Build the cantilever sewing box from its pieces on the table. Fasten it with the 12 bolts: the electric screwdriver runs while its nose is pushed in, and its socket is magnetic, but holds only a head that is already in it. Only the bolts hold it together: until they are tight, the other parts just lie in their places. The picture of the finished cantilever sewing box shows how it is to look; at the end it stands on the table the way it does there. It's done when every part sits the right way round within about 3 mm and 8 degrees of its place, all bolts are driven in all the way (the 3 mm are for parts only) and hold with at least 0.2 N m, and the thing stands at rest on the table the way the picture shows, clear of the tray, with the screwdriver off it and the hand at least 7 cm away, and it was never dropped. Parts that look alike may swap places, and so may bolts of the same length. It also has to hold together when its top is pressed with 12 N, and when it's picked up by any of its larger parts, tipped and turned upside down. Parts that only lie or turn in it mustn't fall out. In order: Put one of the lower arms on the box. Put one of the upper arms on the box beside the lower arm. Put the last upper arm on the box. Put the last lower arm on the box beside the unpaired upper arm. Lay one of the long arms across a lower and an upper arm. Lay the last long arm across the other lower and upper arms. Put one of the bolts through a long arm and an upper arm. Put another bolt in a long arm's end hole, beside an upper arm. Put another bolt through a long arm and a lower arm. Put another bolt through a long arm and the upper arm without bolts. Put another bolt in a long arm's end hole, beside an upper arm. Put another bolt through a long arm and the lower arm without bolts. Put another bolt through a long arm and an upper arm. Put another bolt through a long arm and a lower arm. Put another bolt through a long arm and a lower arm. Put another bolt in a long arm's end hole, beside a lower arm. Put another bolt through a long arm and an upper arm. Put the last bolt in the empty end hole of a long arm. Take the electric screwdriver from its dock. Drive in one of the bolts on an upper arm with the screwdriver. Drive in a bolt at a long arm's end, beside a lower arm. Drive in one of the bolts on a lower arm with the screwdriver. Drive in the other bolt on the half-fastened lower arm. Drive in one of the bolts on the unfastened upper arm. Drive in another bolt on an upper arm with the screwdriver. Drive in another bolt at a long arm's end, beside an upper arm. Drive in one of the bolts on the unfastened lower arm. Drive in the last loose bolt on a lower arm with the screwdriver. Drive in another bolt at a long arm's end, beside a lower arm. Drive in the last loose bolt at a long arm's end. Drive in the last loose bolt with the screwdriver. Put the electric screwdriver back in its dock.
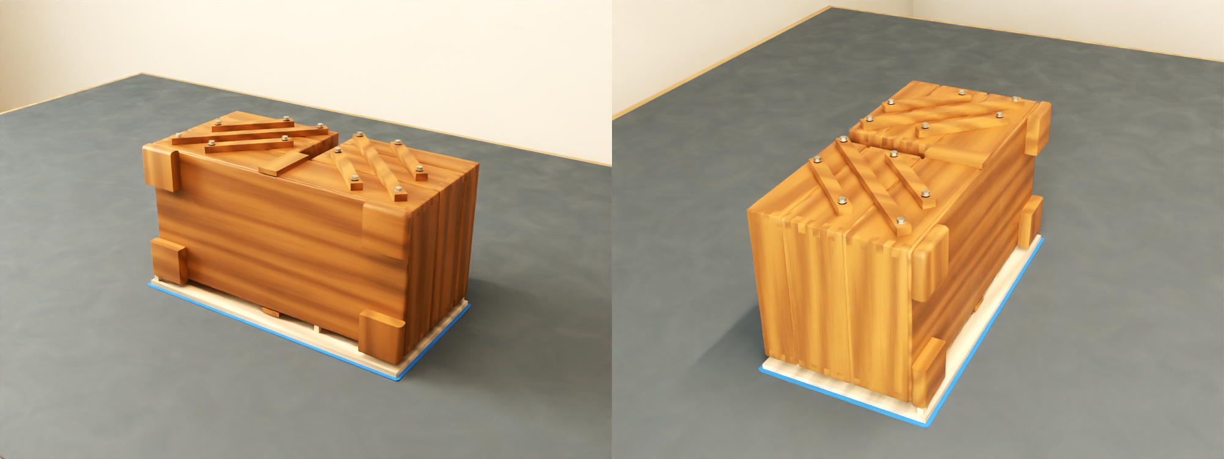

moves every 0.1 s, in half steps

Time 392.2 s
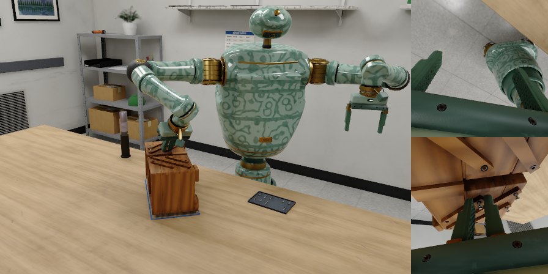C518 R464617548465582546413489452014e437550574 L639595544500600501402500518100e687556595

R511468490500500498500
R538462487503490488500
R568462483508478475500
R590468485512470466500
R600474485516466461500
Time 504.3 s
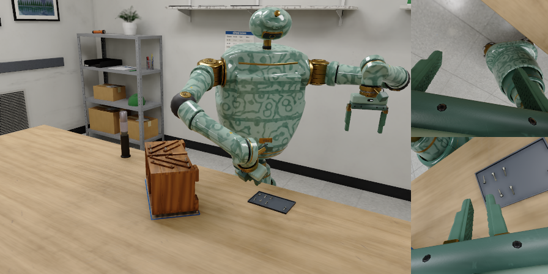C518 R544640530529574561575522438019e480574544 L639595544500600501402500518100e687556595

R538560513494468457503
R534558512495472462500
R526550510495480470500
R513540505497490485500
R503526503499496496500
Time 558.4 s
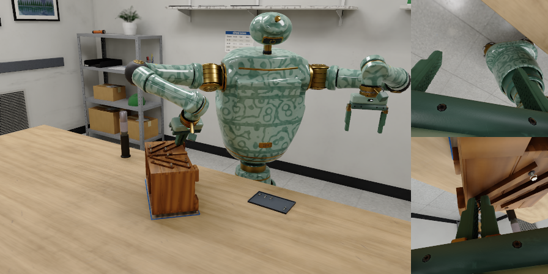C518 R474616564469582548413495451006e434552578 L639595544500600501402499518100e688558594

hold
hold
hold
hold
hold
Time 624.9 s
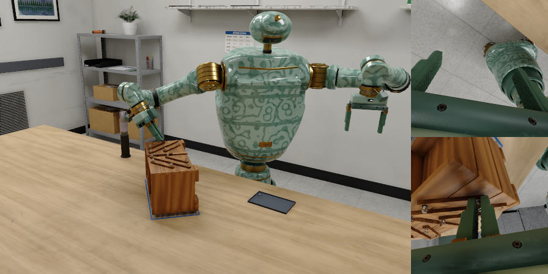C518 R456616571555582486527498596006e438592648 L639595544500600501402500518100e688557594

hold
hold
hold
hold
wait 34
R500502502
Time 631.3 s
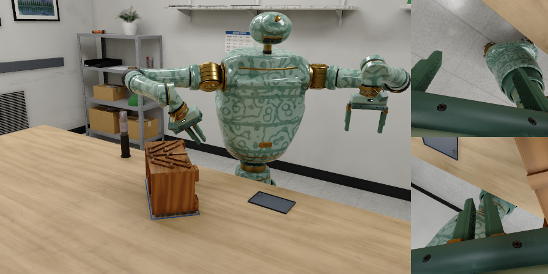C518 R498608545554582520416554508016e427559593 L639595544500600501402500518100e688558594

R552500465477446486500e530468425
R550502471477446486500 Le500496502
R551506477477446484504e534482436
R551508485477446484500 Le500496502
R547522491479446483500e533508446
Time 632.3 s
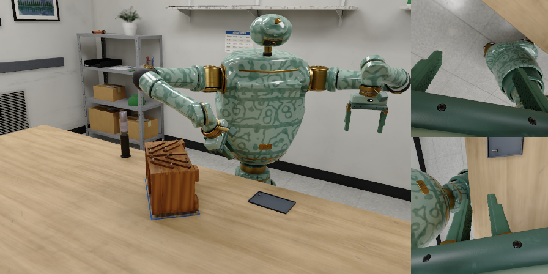C518 R524618540551576541476558422025e445555562 L639595544500600501402500518100e688558594

R549538510480452471497
R549536512480452471500
R547538509482452471500
R548536507483450469500
R550536508483450469500
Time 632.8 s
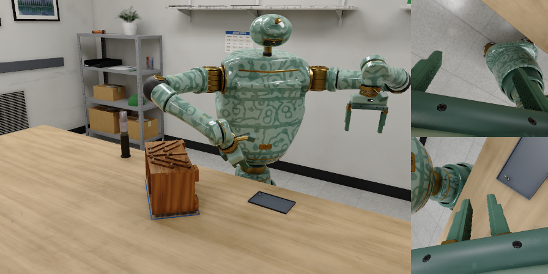C518 R537628541549570552528543414022e457563552 L639595544500600501402500518100e688558594

R550536508480452471500
R547538509480454471500
R543536510482454471500e554528480
R537532509485460476500
R529522507488472483500
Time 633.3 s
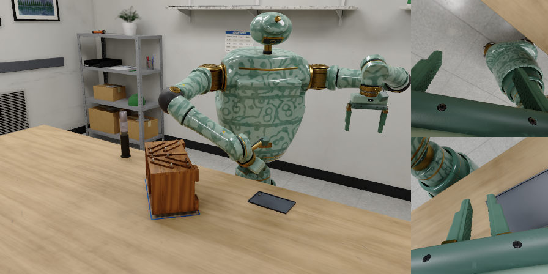C518 R549638543543567561570518431022e471570545 L639595544500600501402500518100e688557594

R515516506493482488500
R506504499
hold
hold
hold
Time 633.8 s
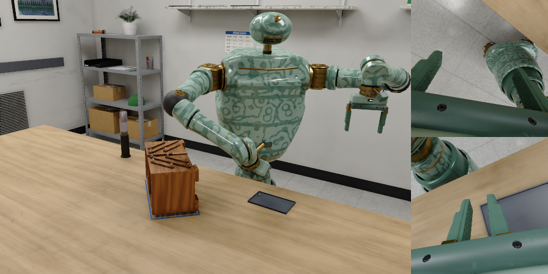C518 R552640544541567562576512436022e474572544 L639595544500600501402499518100e688557594

hold
hold
R500500502
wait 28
R500502500
R500518500
R500536502
R500550502
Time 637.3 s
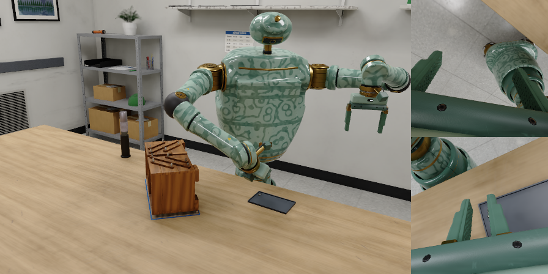C518 R552644544541567562576512437022e475575544 L639595544500600501402499518100e688557594

R500556500
R500546500
R500528500
R500512502
R500504502
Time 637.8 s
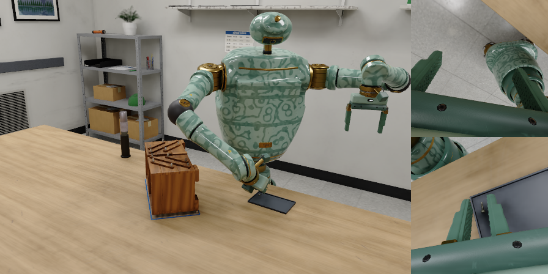C518 R552654544541567562576512436022e477581544 L639595544500600501402500518100e688557594

hold
hold
hold
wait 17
R500500500498500500489
R500508500498506501500
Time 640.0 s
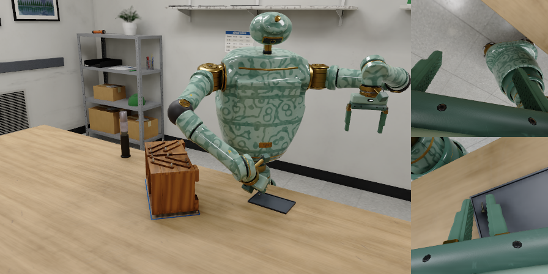C518 R552654544541567562576511436011e477581544 L639595544500600501402499518100e688557594

R500516500498510501500
R500518502500508500500
R500514502500504500500
hold
R500502500
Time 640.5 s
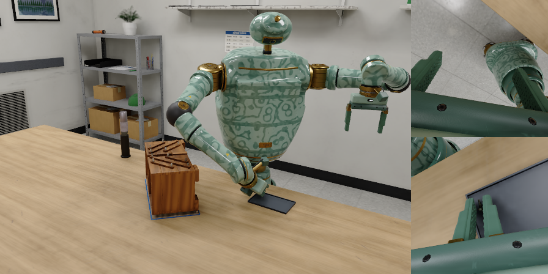C518 R552658544544568559573512432011e476583545 L639595544500600501402499518100e688557594

hold
hold
R500500500500500500489
hold
hold
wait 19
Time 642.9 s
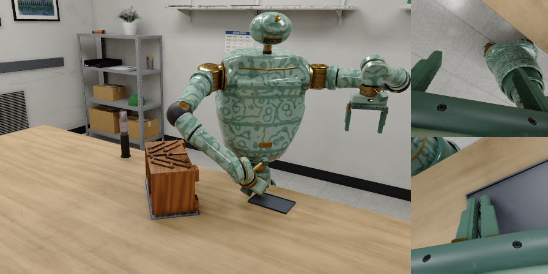C518 R552658544544567559573512432006e476583545 L639595544500600501402499518100e688557594

R498492501
R498476501500502502500
R490456500502512507500
R472446495511528515500e457458506
R456442496519540523500
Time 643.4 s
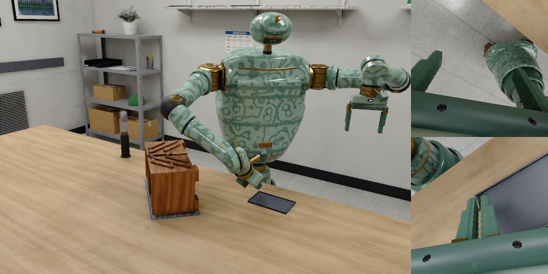C518 R548648543547569556561520423006e471577546 L639595544500600501402499518100e688558594

R450444496522546528500
R450446496522548530500
R450446496522548530500
R450446496522548530500
R450448496522548528500
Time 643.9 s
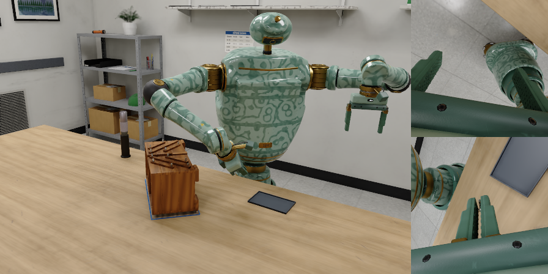C518 R534634542551572547514547413006e455565553 L639595544500600501402499518100e688558594

R450450496524548528500
R448450496524548528500
R448450496522548528500
R447448498523548526500
R448446496525550525500e465472545
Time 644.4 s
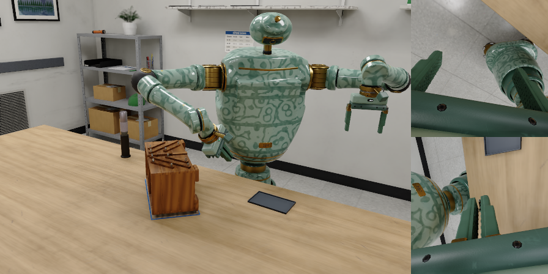C518 R520620541553575539464562430006e443558565 L639595544500600501402499518100e688558594

R448446496525550523500
R448448494523550522500
R450450494523550522500
R452450495526550521500
R451450497526550519500
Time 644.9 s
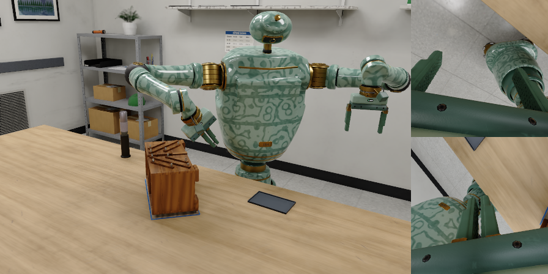C518 R507606539555578531427563472006e434554578 L639595544500600501402499518100e688557594

R451454500524552518500
R452460505524552518500
R454468514527552517500
R454478520527552515500
R457488527528552513500
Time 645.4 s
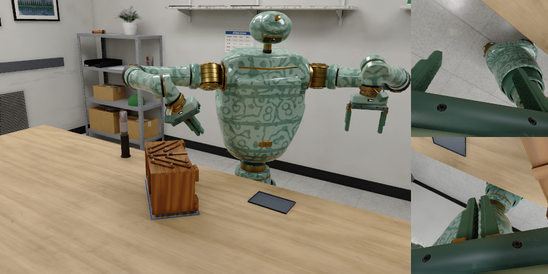C518 R495598542557579522418552525006e428557591 L639595544500600501402499518100e688557594

R457496535526552510500e481540561
R459502544526552510500
R459510550529552509500e489554573
R463516553529552509500
R462520555527552507500e501554582
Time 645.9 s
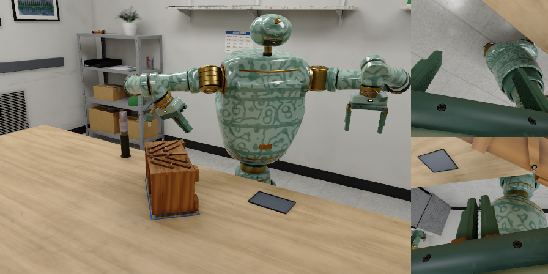C518 R484600554559580514439533572006e424569610 L639595544500600501402499518100e688558594

R462520557527552507500
R461522559529552507500e514542586
R461522559529552509500
R463522559527552508500
R463526559527552508500
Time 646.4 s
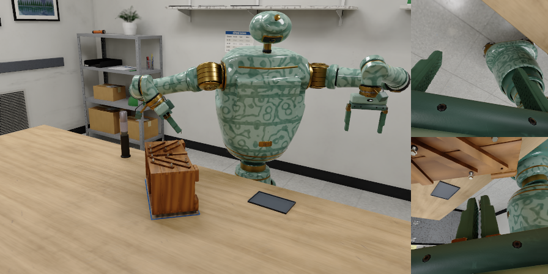C518 R474606569559581504481509598006e428580634 L639595544500600501402499518100e688557594

R465528551525548506500e527518574
R472530539519536505500
R487528521
R496520509504504501500
R499512504
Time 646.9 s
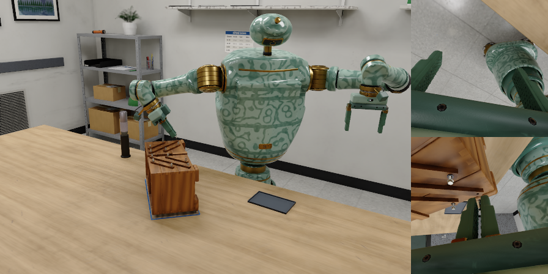C518 R469613576557582501502497600006e433582647 L639595544500600501402500518100e688558594

hold
hold
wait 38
R500500500
R500506500
R500508500
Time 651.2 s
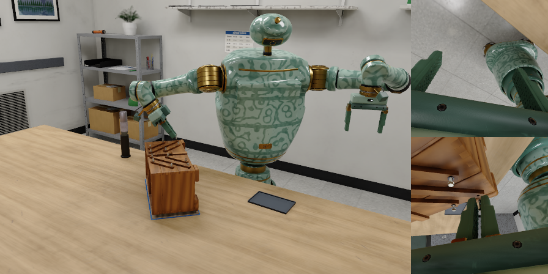C518 R469614576557582501502497600006e433582647 L639595544500600501402499518100e688558594

R500508500
R500506500
R502506500
R500504500
R500504500
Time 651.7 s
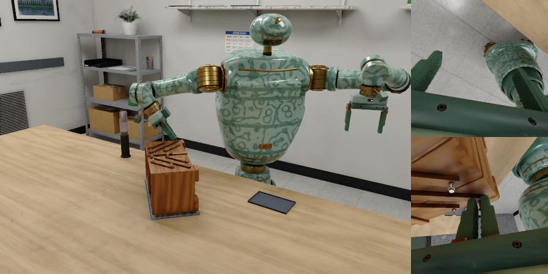C518 R469616575557582501502497600006e434583647 L639595544500600501402500518100e688558594

R500506500
hold
hold
hold
hold
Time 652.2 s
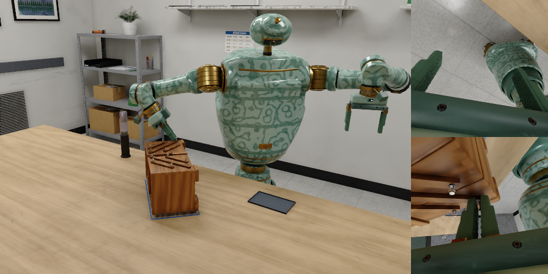C518 R469616575557582501502497600006e434583647 L639595544500600501402499518100e688558594

hold
hold
hold
hold
hold
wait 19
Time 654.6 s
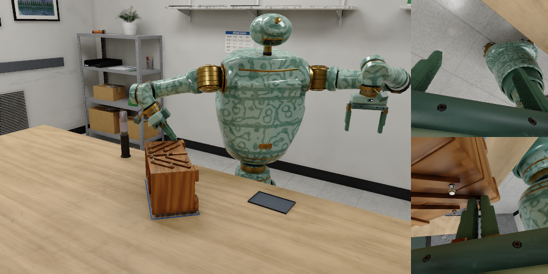C518 R469616575557582501502497600006e434583647 L639595544500600501402499518100e688558594

hold
hold
hold
hold
hold
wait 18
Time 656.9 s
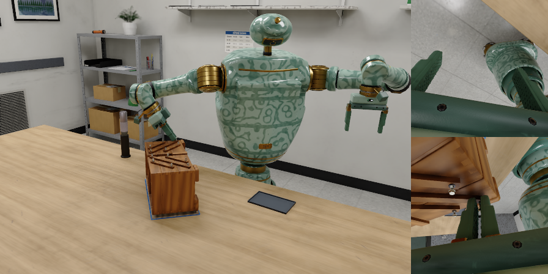C518 R469616575557582501502497600006e434583647 L639595544500600501402499518100e688558594

hold
hold
hold
hold
hold
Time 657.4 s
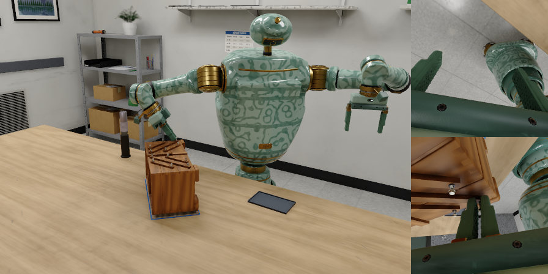C518 R469616575557582501502497600006e434583647 L639595544500600501402499518100e688558594

hold
hold
hold
hold
hold
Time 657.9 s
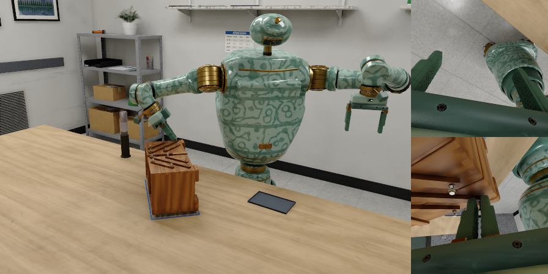C518 R469616575557582501502497600006e434583647 L639595544500600501402499518100e688558594

hold
hold
hold
hold
hold
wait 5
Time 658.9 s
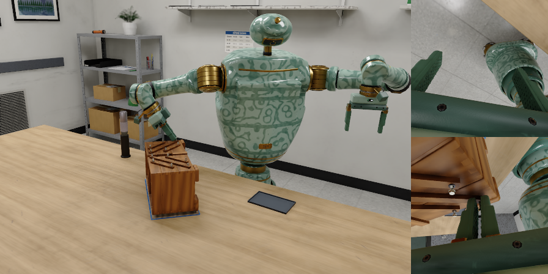C518 R469616575557582501502497600006e434583647 L639595544500600501402499518100e688558594

hold
hold
hold
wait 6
R500500500
hold
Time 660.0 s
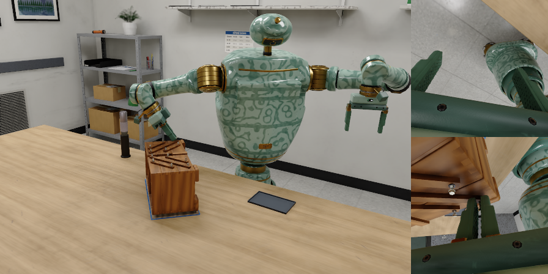C518 R469616575557582501502497600006e434583647 L639595544500600501402499518100e688558594

R501500502
R501500502500500502514
R502500500500500500508
R500500500
hold
